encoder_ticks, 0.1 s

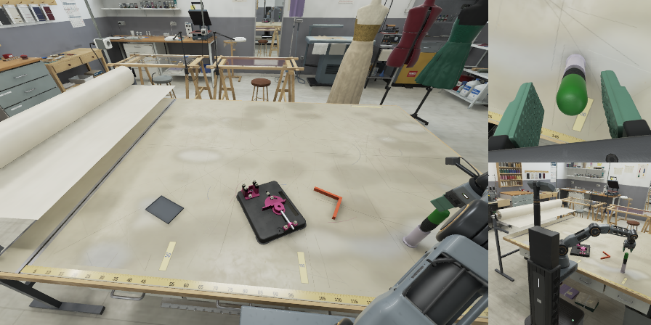R joints 52 50 52 19 76 96, 485 -442 996, 29 16 -94, 47 -88 0, 56. Torso joints 465. Base. Camera 25 174 1502, 76 7 -64, 9 -100 0
2637,2614,2634,2269,2915,3137,56,465,0,0,2048

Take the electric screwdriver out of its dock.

2640,2616,2665,2272,2885,3123,56,465,0,0,2048
